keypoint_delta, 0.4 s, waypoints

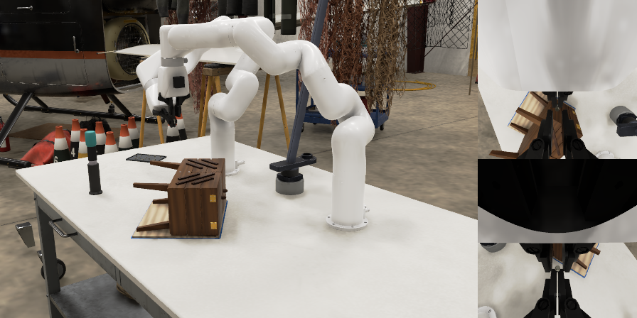R -242 380 1842, 42 58 -70, -86 0 -51, 2. L -225 339 1814, 0 100 0, 86 0 51, 12. Camera 635, 0 27 96, 100 2 0

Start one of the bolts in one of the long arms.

R500500500496500498504500502 L503512494501499501501499501
